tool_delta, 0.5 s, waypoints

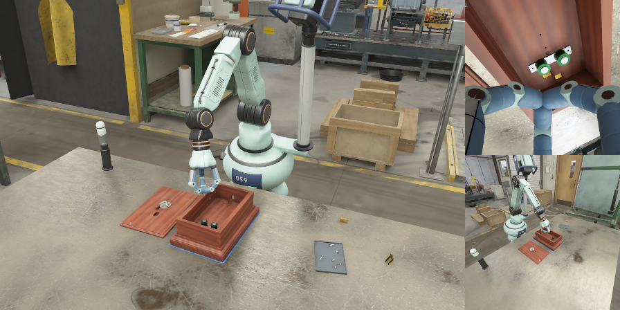R -82 758 1208, 8 94 -32, 21 -33 -92, 0, tips 0 -8 132, 7 4 132, -7 4 132. Base. Camera 907, 1 45 89, 100 -2 0

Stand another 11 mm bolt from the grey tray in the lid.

R483346493501495514500t500505496i493497495m507496495 B500500500
